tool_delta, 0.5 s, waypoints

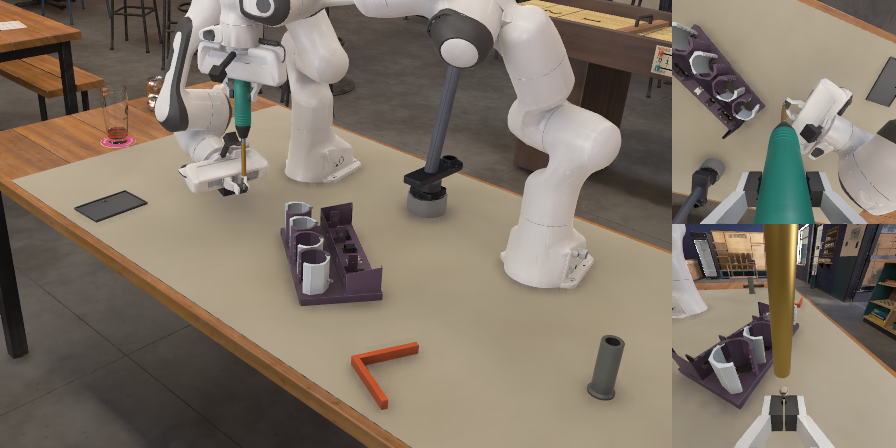R -188 770 1645, 57 22 -79, -81 0 -59, 2. L -181 544 1637, 0 100 -2, -90 1 43, 36. Camera 888, 2 46 89, 100 -4 0

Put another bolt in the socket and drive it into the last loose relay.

R500500500500500500498 L500500497500500493490
